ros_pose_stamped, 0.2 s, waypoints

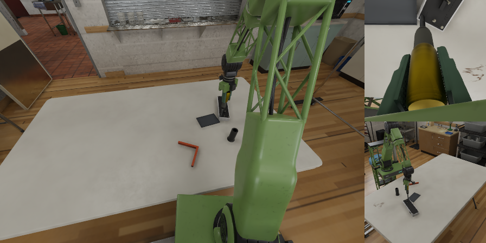R 718 -60 179, -12 -9 -99, 60 -80 0, 34. Base. Head 2 48. Camera 18 197 747, 67 2 -74, 3 -100 0
pose: {position: {x: 0.7182, y: -0.0603, z: 0.1790}, orientation: {x: 0.947, y: 0.314, z: -0.070, w: 0.024}}
gripper: {position: 0.0342}
base: {forward: 0.0000, left: 0.0000, turn_left: 0.000}
head: {pan: 0.034, tilt: 0.836}

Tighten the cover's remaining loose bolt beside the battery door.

pose: {position: {x: 0.7182, y: -0.0599, z: 0.1765}, orientation: {x: 0.947, y: 0.313, z: -0.068, w: 0.023}}
gripper: {position: 0.0248}
